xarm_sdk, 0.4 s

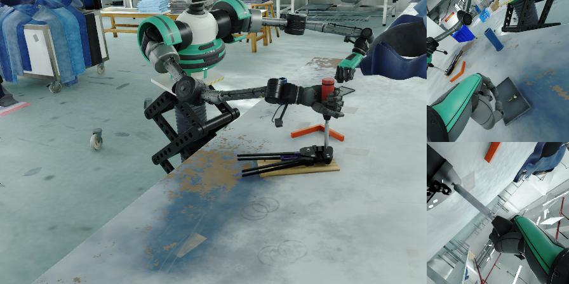R 841 -123 182, 99 -4 -10, 2 98 -18, 0, tips 37 65 102, 19 34 73, 6 33 73, -9 28 70, -21 27 69. L 507 443 41, -1 -3 -100, 25 97 -3, 2, tips 17 -34 106, 19 -60 108, 6 -43 74, -10 -40 66, -21 -39 60. Base. Camera 1503 -1265 720, -67 61 -43, 70 71 -9
right.set_servo_cartesian([841.1, -123.1, 181.8, -117.4, 78.0, -119.2])
right.set_gripper_position(0)
right.move_thumb(37.0, 65.2, 101.9)
right.move_index(19.4, 34.0, 73.5)
right.move_middle(5.5, 32.5, 73.2)
right.move_ring(-8.8, 28.0, 69.9)
right.move_little(-20.9, 27.3, 68.8)
left.set_servo_cartesian([507.2, 442.9, 41.3, -178.1, -0.1, 165.6])
left.set_gripper_position(19)
left.move_thumb(17.2, -34.2, 106.5)
left.move_index(18.5, -59.6, 107.5)
left.move_middle(6.5, -43.1, 74.2)
left.move_ring(-9.8, -40.4, 65.9)
left.move_little(-21.3, -39.3, 59.8)
base.move(0.0, 0.0, 0.0)

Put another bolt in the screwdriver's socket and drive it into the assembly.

right.set_servo_cartesian([841.2, -122.5, 174.7, -118.8, 77.9, -120.6])
right.move_thumb(33.9, 71.5, 98.4)
right.move_index(21.5, 44.9, 53.4)
right.move_middle(5.3, 42.6, 55.3)
right.move_ring(-10.5, 40.1, 50.0)
right.move_little(-22.4, 40.4, 47.9)
left.set_servo_cartesian([506.9, 443.0, 41.5, -178.1, 0.0, 165.6])
left.set_gripper_position(16)
left.move_thumb(17.1, -34.3, 106.5)
left.move_index(18.5, -59.5, 107.6)
left.move_middle(6.5, -43.2, 74.3)
left.move_ring(-9.6, -40.5, 65.2)
left.move_little(-21.2, -39.3, 59.9)
base.move(0.1, -0.1, 0.0)
